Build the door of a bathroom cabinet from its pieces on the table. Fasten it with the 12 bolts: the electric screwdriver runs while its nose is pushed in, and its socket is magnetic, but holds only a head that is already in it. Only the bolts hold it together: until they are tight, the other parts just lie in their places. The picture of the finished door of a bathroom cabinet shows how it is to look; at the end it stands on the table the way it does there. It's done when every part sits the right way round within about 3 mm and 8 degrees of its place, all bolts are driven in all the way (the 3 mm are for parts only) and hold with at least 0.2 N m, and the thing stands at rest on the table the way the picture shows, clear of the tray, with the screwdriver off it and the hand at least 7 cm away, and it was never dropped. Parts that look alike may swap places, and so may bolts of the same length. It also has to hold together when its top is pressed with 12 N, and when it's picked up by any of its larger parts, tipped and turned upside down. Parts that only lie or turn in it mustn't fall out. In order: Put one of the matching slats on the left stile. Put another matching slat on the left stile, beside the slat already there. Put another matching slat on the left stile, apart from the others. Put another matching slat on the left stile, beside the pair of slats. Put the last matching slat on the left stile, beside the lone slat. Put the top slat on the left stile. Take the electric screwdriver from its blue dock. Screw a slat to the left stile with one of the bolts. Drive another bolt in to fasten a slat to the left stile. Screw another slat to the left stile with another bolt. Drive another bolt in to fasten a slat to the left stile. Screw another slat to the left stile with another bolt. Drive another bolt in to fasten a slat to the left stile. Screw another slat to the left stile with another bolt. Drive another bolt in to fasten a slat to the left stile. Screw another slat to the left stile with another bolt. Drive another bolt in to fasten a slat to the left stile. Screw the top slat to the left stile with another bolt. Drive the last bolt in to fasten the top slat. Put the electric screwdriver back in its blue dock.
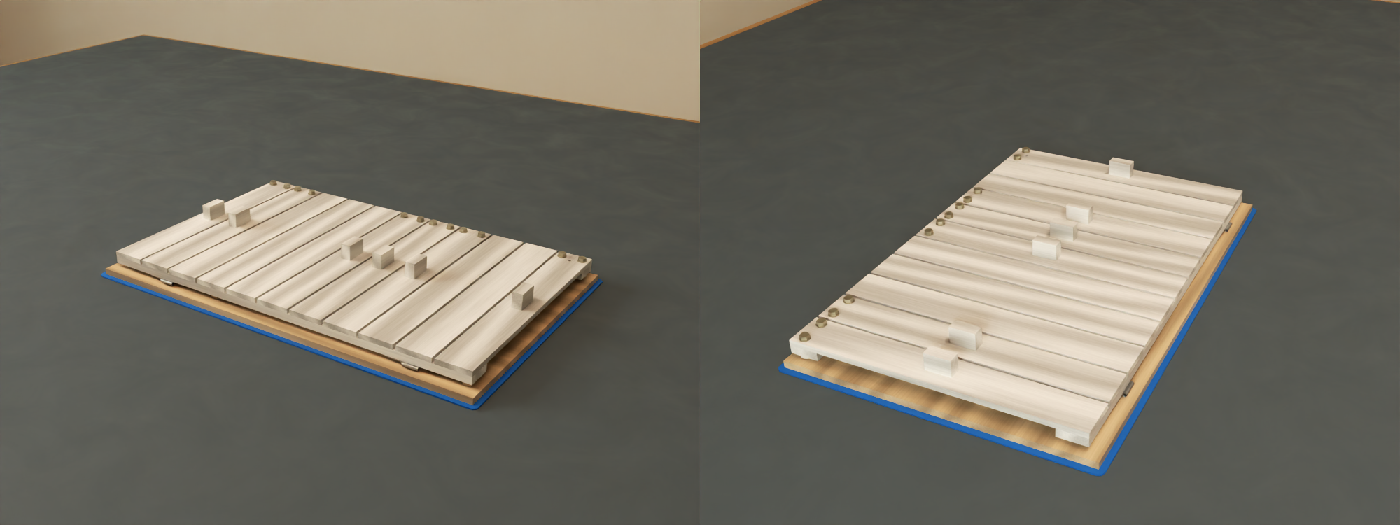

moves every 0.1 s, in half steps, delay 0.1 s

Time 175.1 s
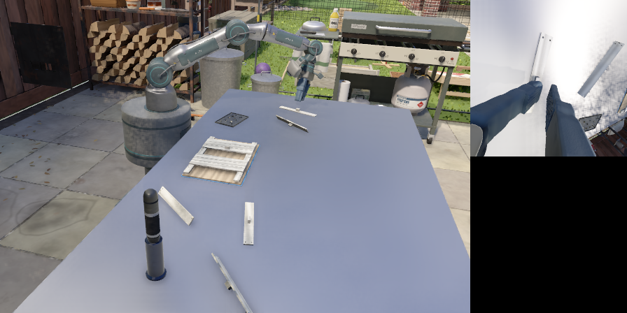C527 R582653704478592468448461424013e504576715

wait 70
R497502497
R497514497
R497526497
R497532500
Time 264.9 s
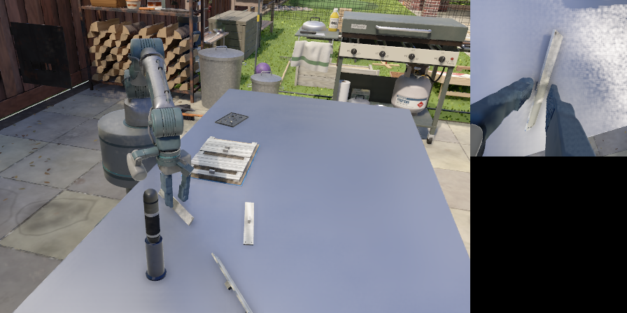C527 R459664488501600501418501442028e430573575

R499510502
R497506500
R498502503
hold
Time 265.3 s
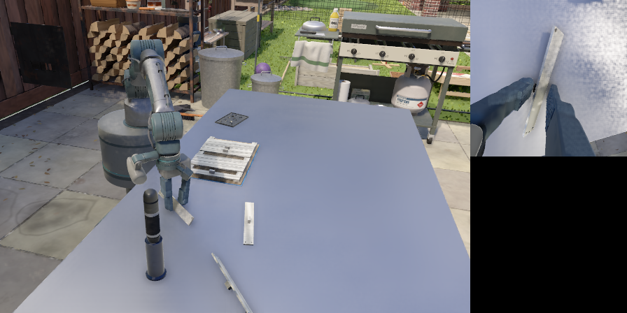C527 R459666487501600501418501442028e430574574

hold
R499496502500500500493
hold
hold
hold
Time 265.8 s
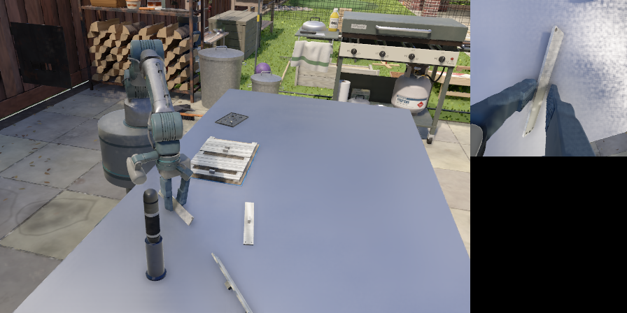C527 R459666488501600501418501442022e430574574

R498496503497500500493
hold
R499494502500500500500
R499496502
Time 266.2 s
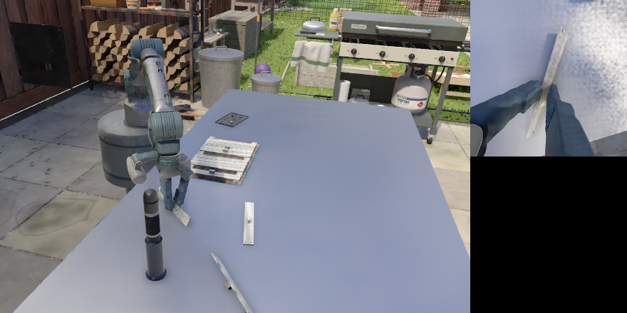C527 R458666488500600500418500442015e430574575

R499496502500500500494
hold
hold
hold
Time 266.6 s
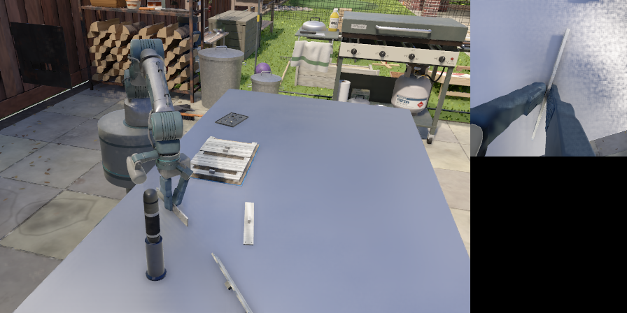C527 R458666487500600500418500442007e430574574

R499496502500500500493
hold
R498496503
hold
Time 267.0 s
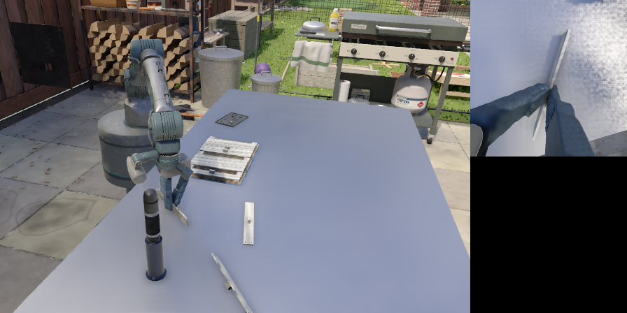C527 R458666487500600500418500442001e430574574

R498496503503500495500
R499496502512500484500
R497496500517500476500
R497496500519500472500
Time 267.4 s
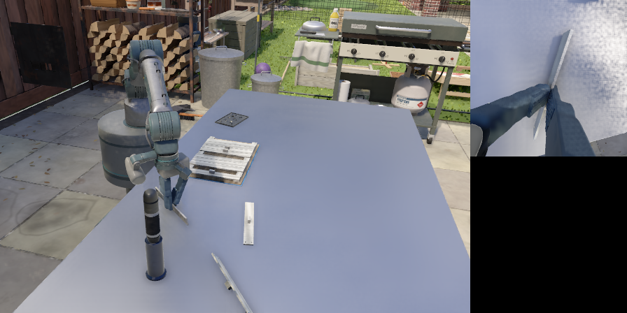C527 R458665488504600503418506442001e428575573

R497496500520500470500
R499496502519500469500
R499498501519500471514
R497498503520500472500
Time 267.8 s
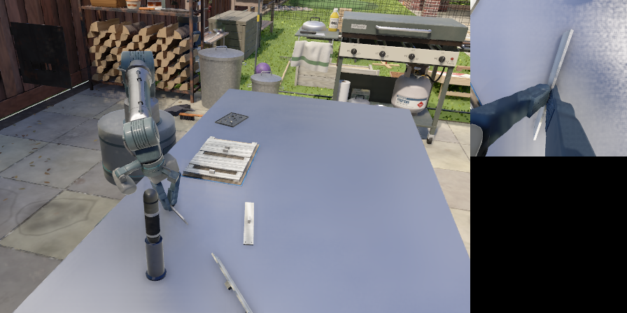C527 R458665487525595517422530445000e422584567

R497500503517500477505
R497500503510500487500
R498498504503500495496
hold
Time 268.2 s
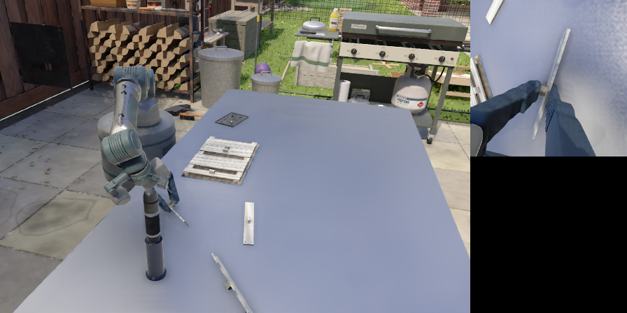C527 R458666487539588527428547449011e418594562

R494500502500500500503
R493498501
R490498497500500500503
R486494496
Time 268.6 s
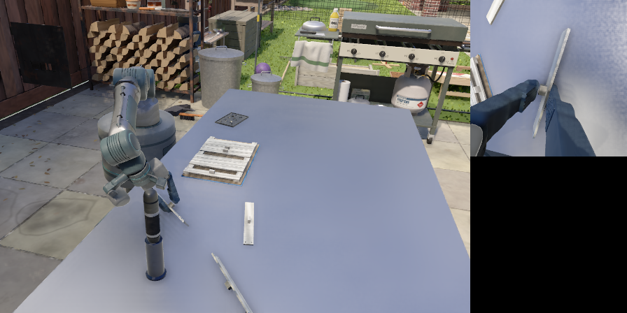C527 R457666487539588527428548449019e417595562

R485494494
R484496492
R485498494
R485496494
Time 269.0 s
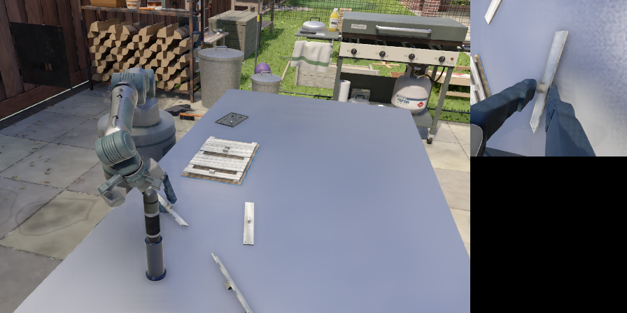C527 R454665485539588527428548449023e416599561

R486492496
R488486497
R488482501500500500491
R493476508498496501500
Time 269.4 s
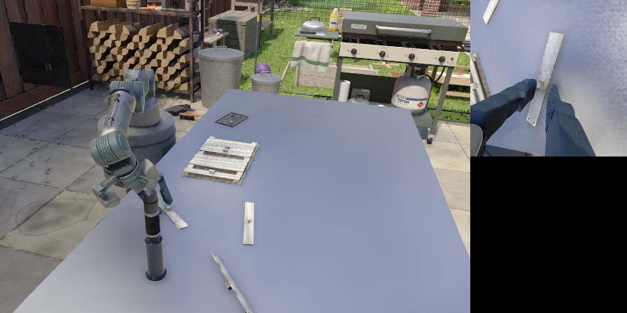C527 R452664483539588527428548449023e415606559

R496474514497490502500
R496472524496480505500
R492470529495472506500
R492470530493466507500
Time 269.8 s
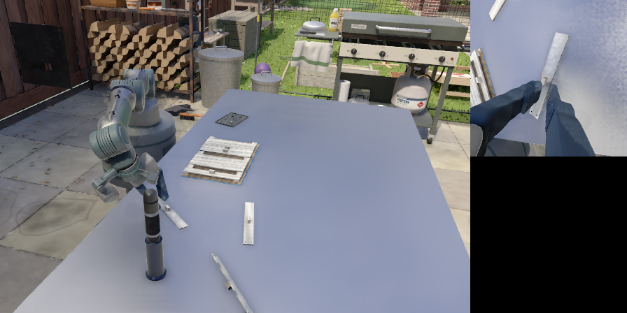C527 R451660484535589529431545443013e415604560

R493472530493462507500
R493478529492460507500
R492484528492460506500
R492484527490462506500
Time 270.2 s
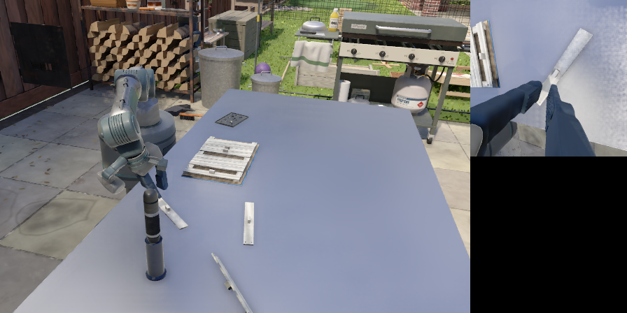C527 R450655489523592532447539425014e419595562

R494484525489462506500
R496484524489462505500
R496486521489462504500
R499486520488462504500
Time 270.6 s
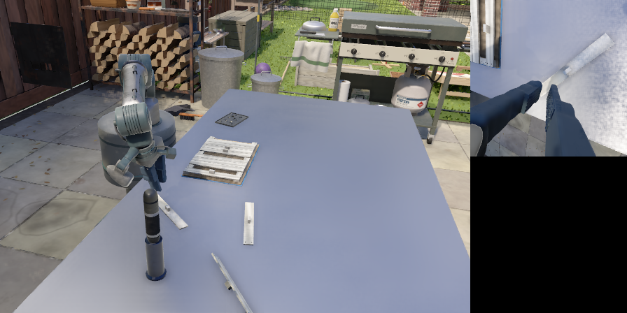C527 R448653494511595529468531411014e422583567

R498486518490462503500
R499488516490462500500
R500490516488462500500
R499488516488462499500
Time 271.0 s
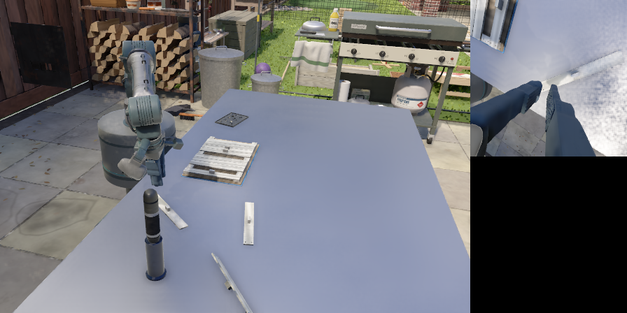C527 R448651497502597524494524403014e424574573

R498490514488462500500
R498492512490462500500
R501494513490462498500
R501494511489462496500
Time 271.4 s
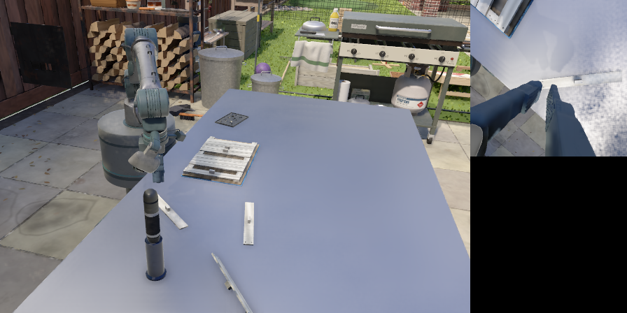C527 R448649499497599516521516403014e425565579

R501494509489462496500
R503494508489462495500
R503496508491462495500
R503496507490462494500
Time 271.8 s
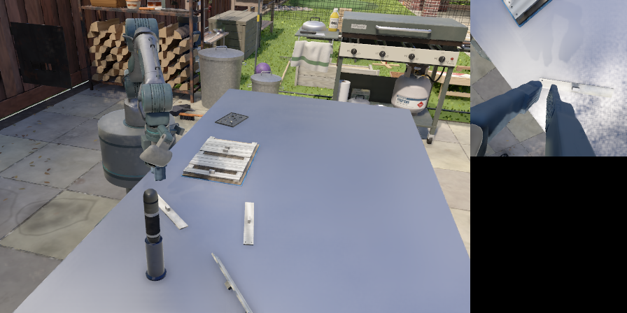C527 R449649501496600508547508412014e425559584

R502498504491462492500
R500496503492462491500
R502498501492462494500
R503498503493462493500
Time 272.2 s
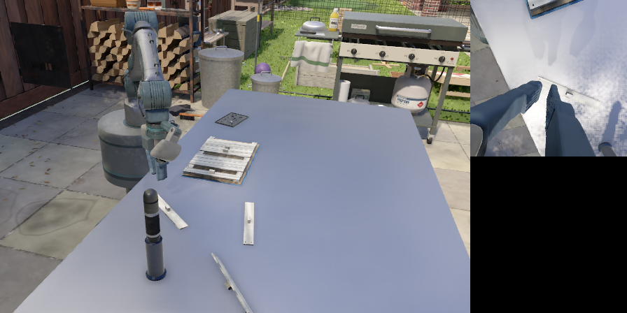C527 R450649501500600501569500428014e423554588

R504500502493462490500
R503498497494462489500
R505498496495462489500
R508498497495462489500
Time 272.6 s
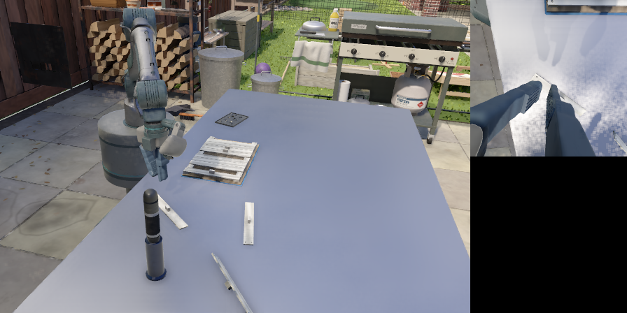C527 R450649501507600497586493450014e422552589

R507498496496462489500
R505500493497462490500
R505502491498462490500
R505504492498462488500
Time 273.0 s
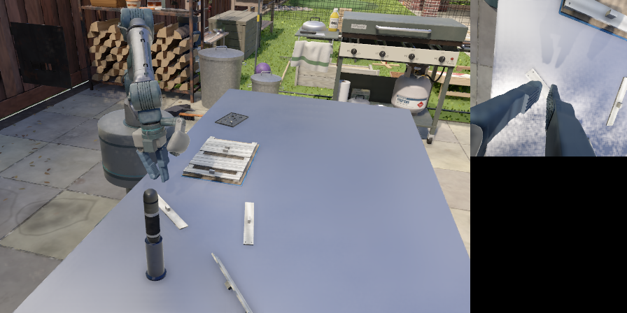C527 R452650499515599497596485475014e420553588

R506504492498462488500
R508504490499462488500
R508504488500468490500
hold
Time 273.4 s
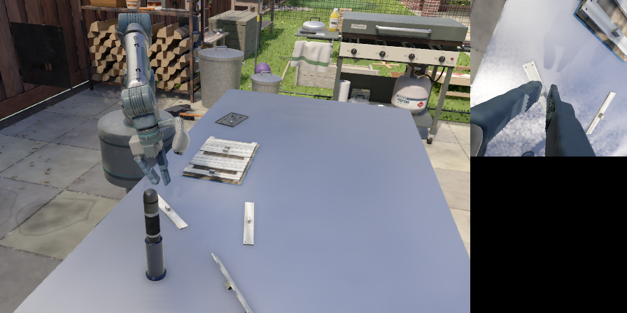C527 R454651497523597501597477503014e419557584

hold
R498496504498500500500
hold
hold
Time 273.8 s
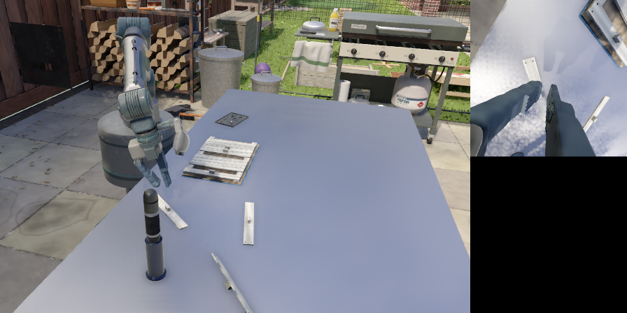C527 R454652496525597503596475510014e419558582

hold
R500496502
hold
R500498502500498500500
R502500496502486496500
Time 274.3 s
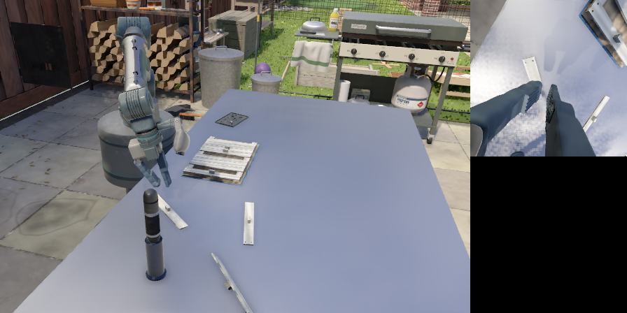C527 R454652496525597503596475510014e419558583

R505502490502472492500
R508506484502464490500
R510508482502462488500
R512508479505462488500
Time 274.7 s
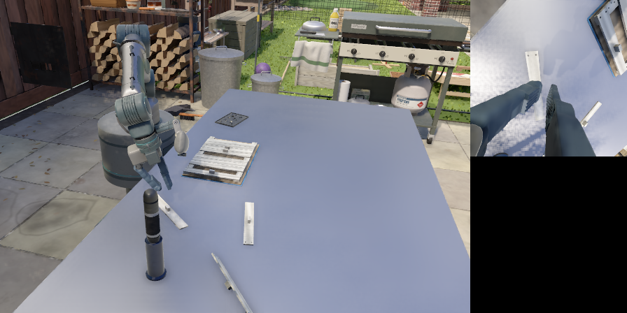C527 R456653493529595509591470528014e419564578

R510510475505464491500
R506514479504468493500
R505516483502474492500
R503514490502484494500
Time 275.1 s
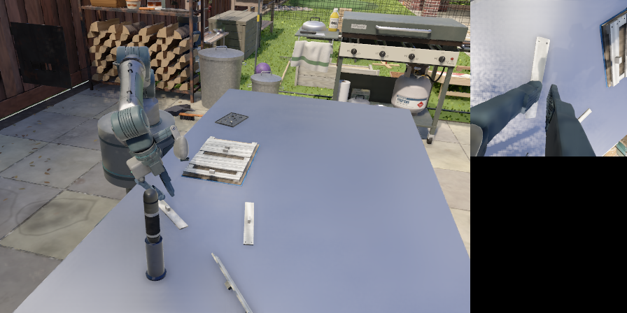C527 R458656488531593520579463549014e420579569

R501512496501490496500
hold
R499500502
hold
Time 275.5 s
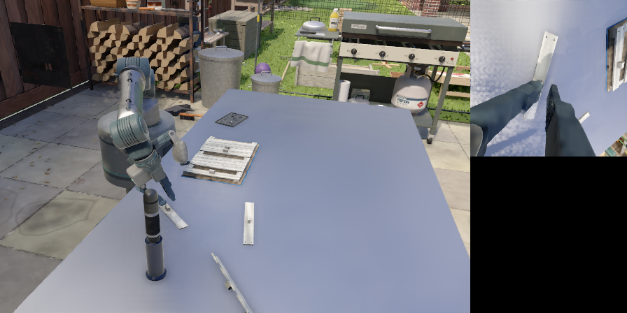C527 R459658487532592522575461553014e420587565

hold
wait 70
R499498504
R499506504
R500514504500498500500
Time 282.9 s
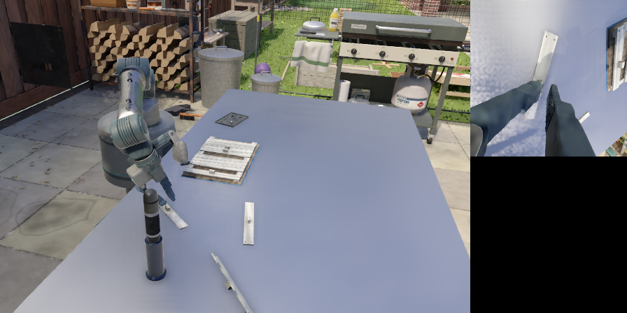C527 R459659487532592522575461553014e420587565

R500520504
R500522504
R499520504
R499516502
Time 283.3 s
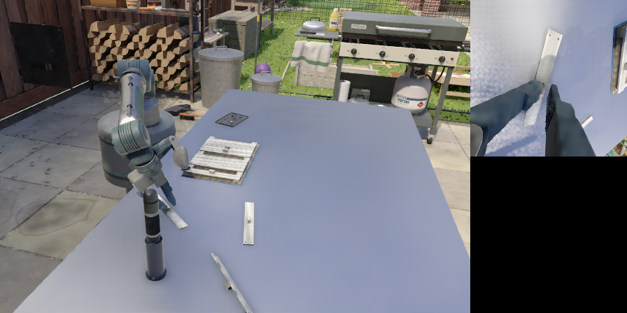C527 R459663487532592523575461554014e420589565

R497512501
R497510501
R497506503
R499502504
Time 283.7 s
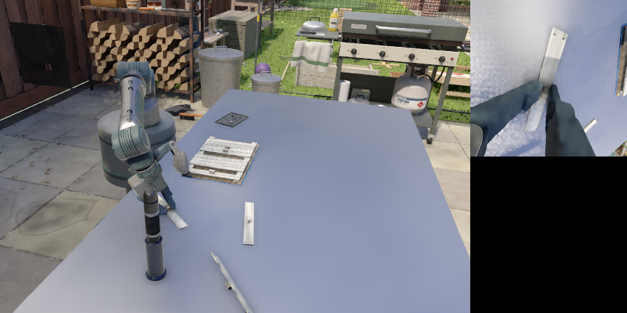C527 R459666487532592523575461554013e420590564

hold
hold
R499500504500500500493
hold
hold
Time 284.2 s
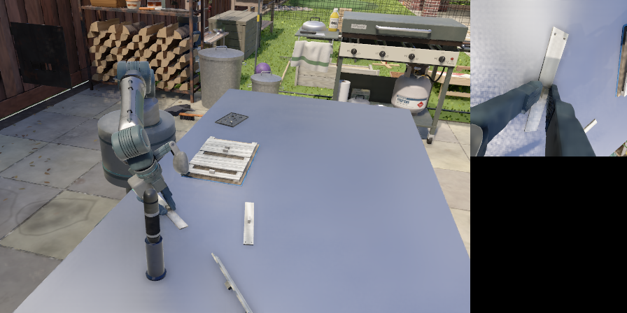C527 R459666487531592522575461554010e420590564

hold
hold
R499500504500500500497
hold
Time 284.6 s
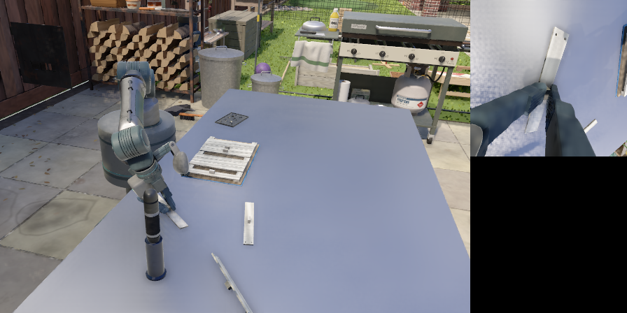C527 R459666487532592523575461554006e420590564

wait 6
R499498504
R499490504
R500478506500498500500
R505456519500492500500
R513440533501486498500
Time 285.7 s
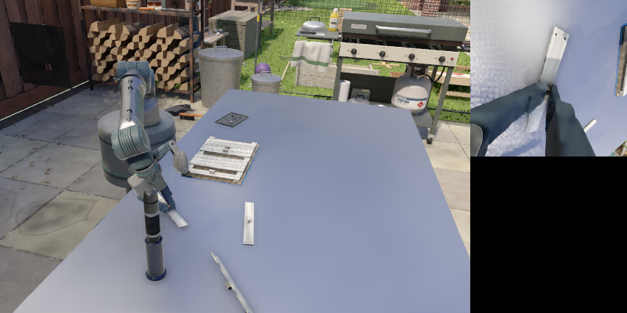C527 R459665487531592523575461554006e420589564

R520436556503482499500
R528444574503480499500
R535456591504478497500
R537468600504478497500
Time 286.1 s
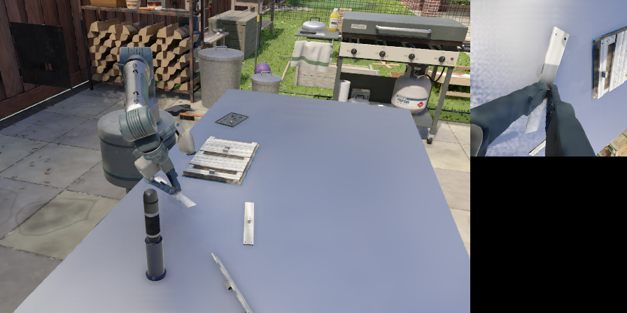C527 R463654497529592527568460562006e422577571

R539480599504480498500
R542486598501482498500
R541490596501482498500
R541490594504482498500
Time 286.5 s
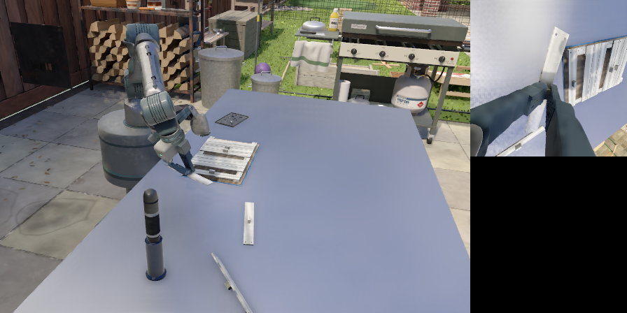C527 R471650517527591532557458570006e426562582

R542492593504482498500
R545494594504482498500
R544494596504482498500
R541498595504480498500
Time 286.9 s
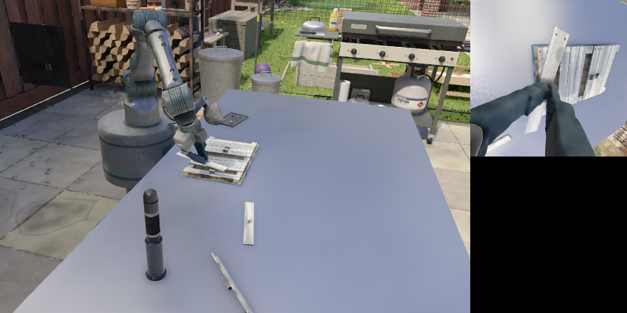C527 R480649536523590537547456576006e431553592

R539502594504480499500
R542506596503480497500
R540510596503480497500
R537512594503480500500
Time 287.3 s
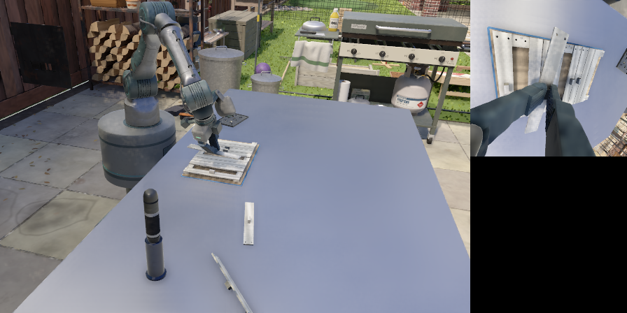C527 R489650555518589542536454581006e435547601

R529522579504480499500
R520528558503482498500
R509528530503488498500
R503520512502494499500
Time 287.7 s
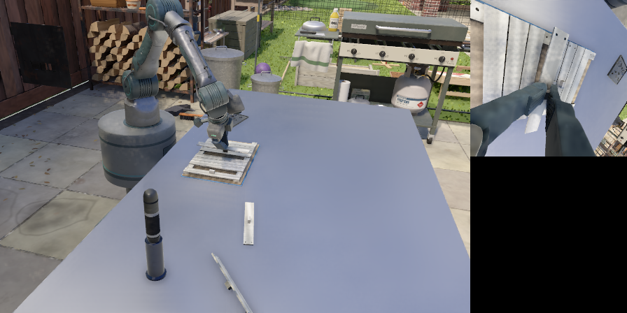C527 R496654571513588546524452585006e440546606

R499510503
hold
hold
hold
hold
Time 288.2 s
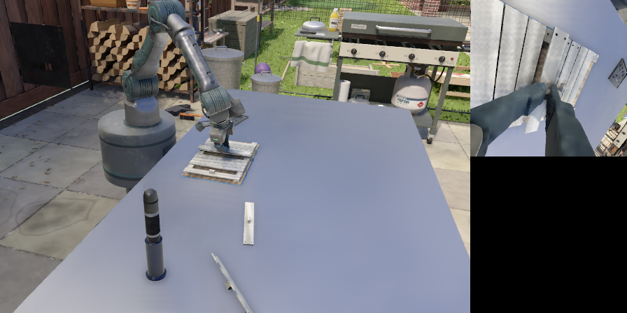C527 R496658572512587547521452585006e442547605

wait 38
R498498501
R498504501498500501500
R496510500
R497512502
R497512502498500501500
